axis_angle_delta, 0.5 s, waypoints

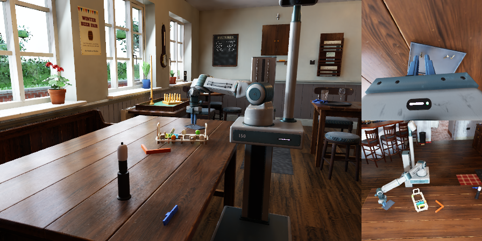R -408 -500 30, 3 -1 -100, 29 96 0, 14. Base. Camera 1532 97 444, -92 -33 -19, -34 94 0

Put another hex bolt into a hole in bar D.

position: 0.0 0.6 0.4; rotation: 0.00 -0.11 0.99 35.4; gripper: 1.4
base: 0.0 0.0 0.0
